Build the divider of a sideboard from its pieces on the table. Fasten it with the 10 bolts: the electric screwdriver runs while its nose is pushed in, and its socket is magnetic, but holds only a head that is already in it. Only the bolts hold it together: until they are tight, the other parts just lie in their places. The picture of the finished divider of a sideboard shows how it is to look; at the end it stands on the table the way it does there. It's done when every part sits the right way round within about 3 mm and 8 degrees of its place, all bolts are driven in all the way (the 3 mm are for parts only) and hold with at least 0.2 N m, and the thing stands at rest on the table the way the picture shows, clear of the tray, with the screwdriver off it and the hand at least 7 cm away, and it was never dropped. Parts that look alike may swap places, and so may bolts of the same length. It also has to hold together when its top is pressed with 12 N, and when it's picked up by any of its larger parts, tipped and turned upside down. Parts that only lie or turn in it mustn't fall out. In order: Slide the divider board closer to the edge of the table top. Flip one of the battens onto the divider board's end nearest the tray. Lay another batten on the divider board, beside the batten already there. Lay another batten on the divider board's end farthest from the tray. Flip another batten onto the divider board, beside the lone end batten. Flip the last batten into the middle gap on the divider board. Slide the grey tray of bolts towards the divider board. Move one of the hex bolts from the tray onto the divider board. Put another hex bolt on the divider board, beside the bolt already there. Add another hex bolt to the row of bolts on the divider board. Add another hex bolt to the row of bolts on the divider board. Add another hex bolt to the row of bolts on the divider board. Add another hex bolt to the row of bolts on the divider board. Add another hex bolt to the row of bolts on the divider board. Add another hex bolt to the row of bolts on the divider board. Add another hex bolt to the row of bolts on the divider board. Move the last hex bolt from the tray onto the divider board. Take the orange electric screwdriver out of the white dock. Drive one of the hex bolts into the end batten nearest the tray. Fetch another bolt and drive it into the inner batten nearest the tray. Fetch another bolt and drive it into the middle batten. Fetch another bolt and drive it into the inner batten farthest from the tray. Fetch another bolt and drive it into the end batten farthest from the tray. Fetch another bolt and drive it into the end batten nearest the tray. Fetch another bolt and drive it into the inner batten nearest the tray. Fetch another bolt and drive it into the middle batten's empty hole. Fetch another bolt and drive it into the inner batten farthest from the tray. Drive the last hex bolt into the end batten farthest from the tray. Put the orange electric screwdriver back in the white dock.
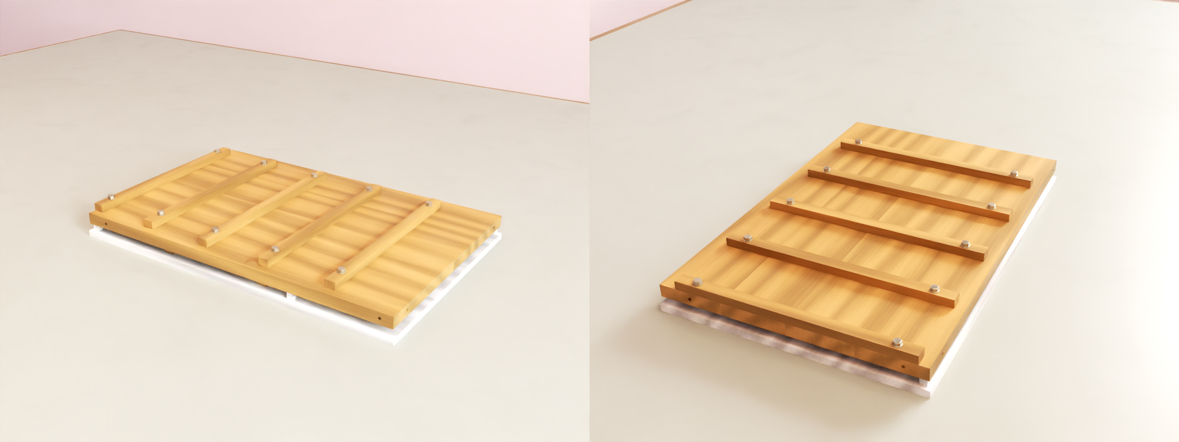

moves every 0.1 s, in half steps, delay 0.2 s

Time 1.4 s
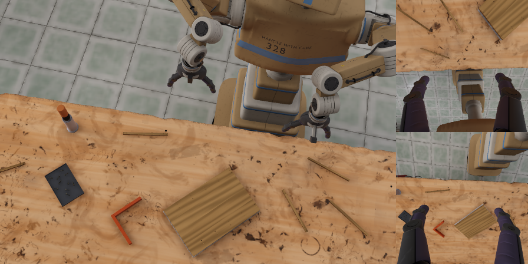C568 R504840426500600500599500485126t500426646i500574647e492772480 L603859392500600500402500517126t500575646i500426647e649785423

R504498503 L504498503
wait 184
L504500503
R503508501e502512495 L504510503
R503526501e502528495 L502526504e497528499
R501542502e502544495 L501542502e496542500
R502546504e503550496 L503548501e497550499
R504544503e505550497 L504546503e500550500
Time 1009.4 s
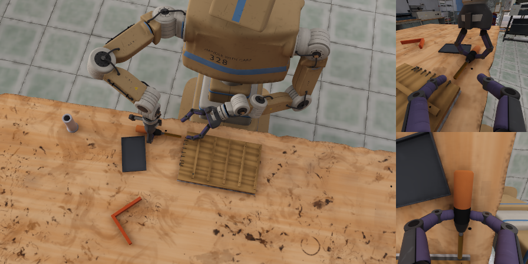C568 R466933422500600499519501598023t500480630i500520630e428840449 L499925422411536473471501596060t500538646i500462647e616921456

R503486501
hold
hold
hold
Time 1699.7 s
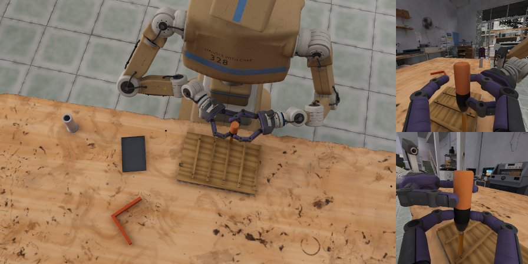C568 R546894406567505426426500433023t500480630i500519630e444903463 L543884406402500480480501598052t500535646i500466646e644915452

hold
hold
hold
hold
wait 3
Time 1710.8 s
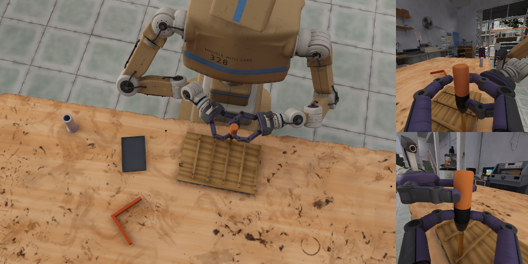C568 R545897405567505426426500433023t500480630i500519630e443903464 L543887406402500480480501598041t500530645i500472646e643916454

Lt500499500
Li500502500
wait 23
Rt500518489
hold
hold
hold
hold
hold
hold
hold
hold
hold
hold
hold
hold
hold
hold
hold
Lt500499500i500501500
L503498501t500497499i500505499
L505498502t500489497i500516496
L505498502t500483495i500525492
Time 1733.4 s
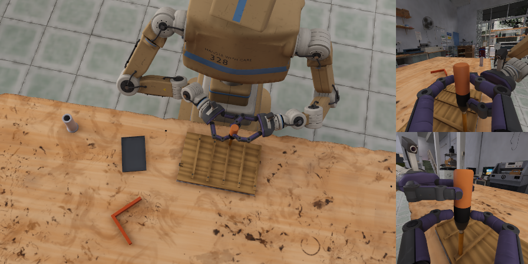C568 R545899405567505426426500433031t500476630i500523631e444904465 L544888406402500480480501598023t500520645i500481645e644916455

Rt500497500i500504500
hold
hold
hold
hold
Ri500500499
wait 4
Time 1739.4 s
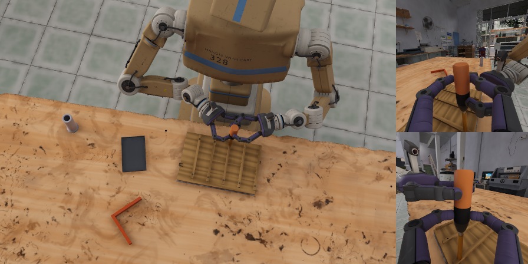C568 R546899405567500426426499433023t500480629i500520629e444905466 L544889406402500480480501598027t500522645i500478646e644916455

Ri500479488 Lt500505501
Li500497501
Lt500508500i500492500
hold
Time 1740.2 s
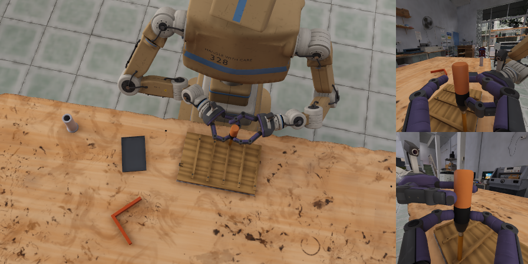C568 R546899404567500426426499433023t500480630i500520630e444905466 L544889406402500480480501598055t500536646i500464647e644916455

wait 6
R498498501 L501498502
R496498500503500496500 L511496504
R492498497505500493500 L524496508
R489498492508500489500 L540498509
R487500488512500487500 L552500510
R485500488513500487500 L550498511
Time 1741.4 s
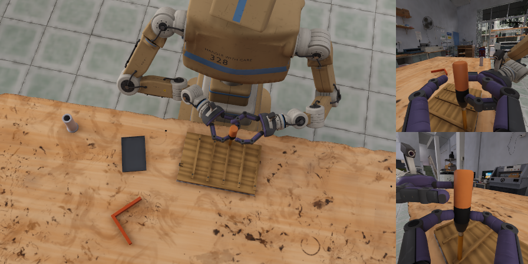C568 R545899404567500426426503433023t500480630i500520630e443904466 L546889406402501480480501598055t500536646i500464647e646916456

R483500488512500485500 L539496511e526492520
R484500490512500485500e487488493 L521496507
R486502489513502487500
R486502489513502487500
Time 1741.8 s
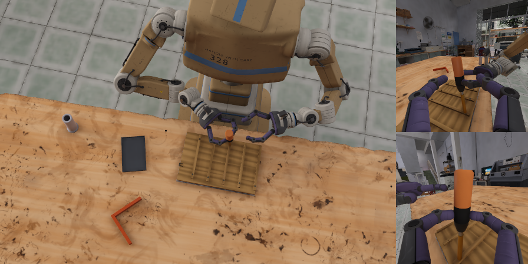C568 R542899401567499426427517434023t500480630i500519630e440902466 L557889408402501480480501598055t500536646i500464647e655913462

R486502489512500485500
R486502489511500486500
R487500491510500488500
R490498494507500492500
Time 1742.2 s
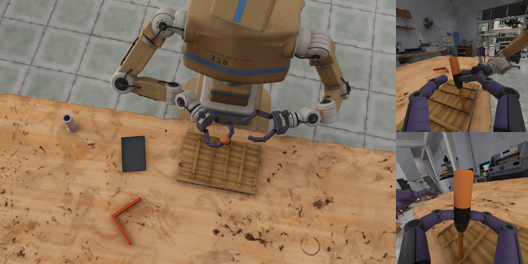C568 R539900398567500425429532437023t500480630i500519630e438900465 L557889408402500480480501598055t500536646i500464647e655913462

R494494496504500494500t500513493
R497490499i500479487 L499498503
R500490500
R498490501
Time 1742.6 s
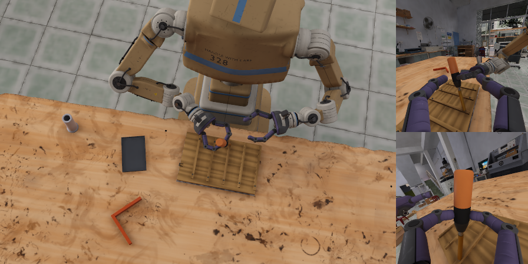C568 R537900396567499426432540439023t500480630i500520630e437899466 L557889408402500480480501598055t500536646i500464647e655913462

R496490502
hold
hold
R501496502
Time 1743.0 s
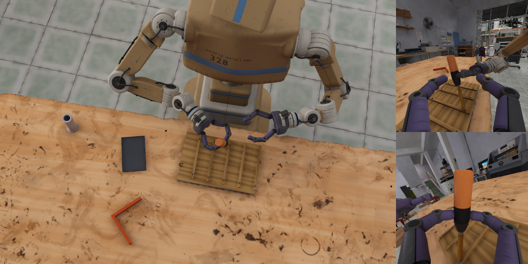C568 R536899396567499425432540439023t500480630i500520630e436898465 L557889408402500480480501598055t500536646i500464647e655913462

hold
hold
Rt500513494
hold
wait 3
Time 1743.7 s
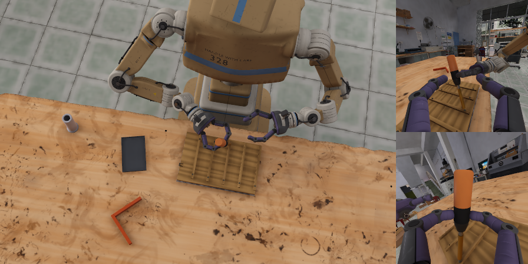C568 R536899396567499425432540439023t500480630i500519630e436898465 L557889408402500480480501598055t500536646i500464647e655913462

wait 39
R498492501
R496488500
R492484497497498504500
R488480495494496510500
R482478496488494517500
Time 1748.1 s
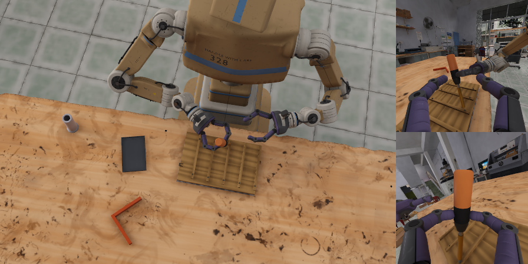C568 R536898396567499425432540439023t500480630i500520630e436897465 L557889408402500480480501598055t500536646i500464647e655913462

R477482498481490525500
R473488500474486533500
R469494500471484539500e462440499
R469496500469482540500
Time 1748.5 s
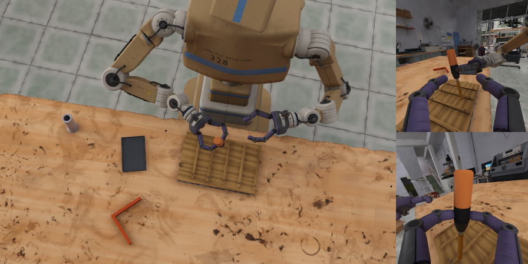C568 R532894395570501429431526432023t500480630i500519630e430891464 L557889408402500480480501598055t500536646i500464647e655913462

R470496499469482540500
R470500499467482541500
R472502498467480541500
R470502497467480541500
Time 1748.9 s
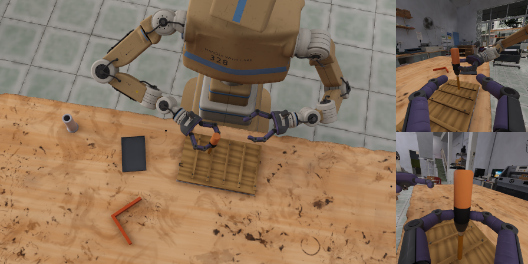C568 R526894395577508437438488422023t500480630i500519630e422879465 L557889408402500480480501598055t500536646i500464647e655913462

R470500497468480539500
R470500499468480539500 L496500502
R470500499466478539500 L491502500t500501500
R469502500468478539500 L483506497501500497500
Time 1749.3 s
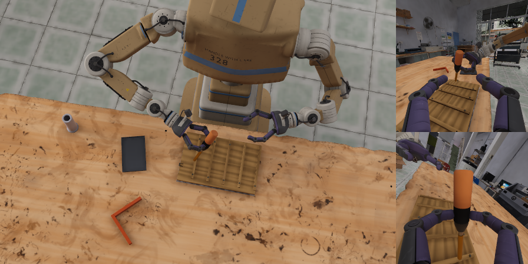C568 R519896394582517445458453422023t500480630i500519630e418871467 L557889408402500480480501598055t500536646i500464647e655913462

R471504501470478538500e494462496 L473510496500498496500
R470504499468478539500 L466514495501498493500
R471504501468476539500 L462514495501498493500i500499500
R469506500468474539500 L462516495502498495500
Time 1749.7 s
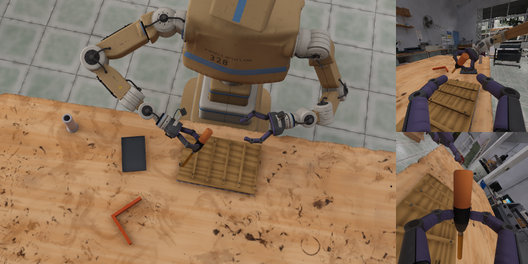C568 R513898394583529453488427433023t500479630i500519630e416863467 L553891407402502480480501598056t500537646i500464647e652914460

R469506500470474538500 L463516494502498495500
R469506500470474538500t500514493 L462516492501498493500
R471504501470472538500 L461516490503498492500t500501500
R472504498472472537500 L461516490503498492500
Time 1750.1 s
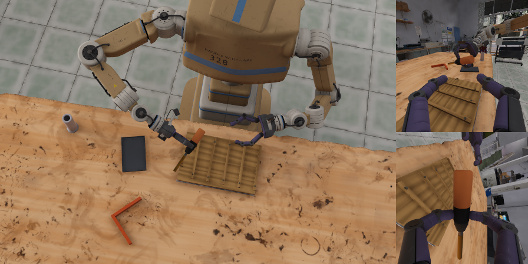C568 R506900394581542460522414454023t500479630i500519630e415857467 L545895406403506479479501598057t500537646i500463646e645916457

R472506498472472539500 L462516492501498493500
R472506498472470539500 L461516493501498493500
R473506500474468538500 L461516493501498493500i500499500
R470508499474468538500 L461516493501498493500
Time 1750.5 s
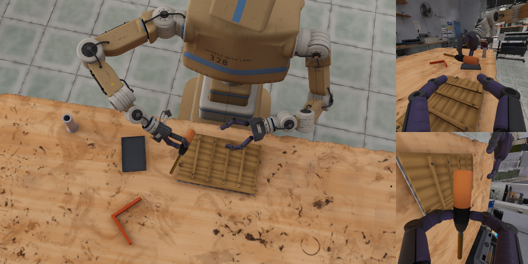C568 R499903394575556466553417481023t500479630i500519630e416851466 L536899403403512478477501597058t500538646i500463646e637918453

R470508499474468538500e513466482 L462518492502498495500
R470508499476466537500 L462518492502498495500e461502490
R470508502479466538500e515468481 L463518494501498493500
R477508503487476527500 L475512495502498495500
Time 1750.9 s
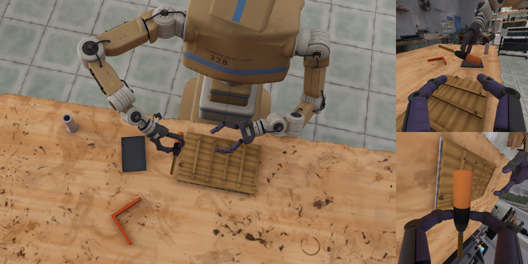C568 R491906393565569470575435512023t500479630i500519630e418845463 L527904401404517477477501597058t500538646i500463646e629918451

L491498500
R502498504499498503500
hold
L503496501
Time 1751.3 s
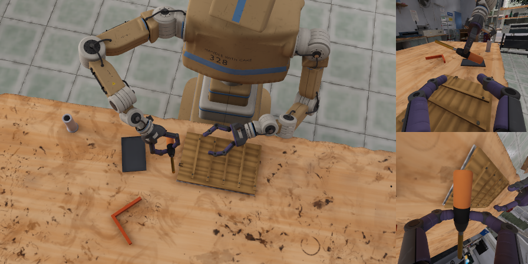C568 R486908393557578473581451532023t500479630i500519630e419841461 L521907400405520476476501597058t500538646i500463646e624918450

R501496502499500503500 L500498500t500501500
R491502500494488514500 L488504499501498497500
R478508500487474527500 L471512497502498495500
R469510500483466533500 L463516494502498495500
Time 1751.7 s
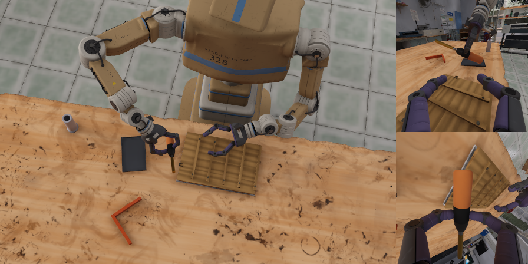C568 R486908393556579473582454534023t500479630i500519630e419841460 L520907400405521476475501597059t500538646i500463646e624918450

R467512501485462537500 L464518491502498495500
R467514501486460539500 L464518491501498493500
R467516501489460539500 L462516492501498493500
R465516502492462538500e529472474 L462516495501498493500
